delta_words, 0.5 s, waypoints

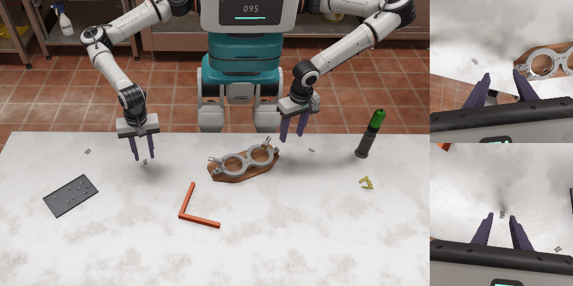R -237 944 795, 0 100 0, -98 0 -21, 40. L 265 897 846, 0 100 0, -91 0 -42, 57. Base. Camera 984, 0 74 67, 100 0 0

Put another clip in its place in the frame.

R left 2 down 27 near 1 L right 0 B500500500
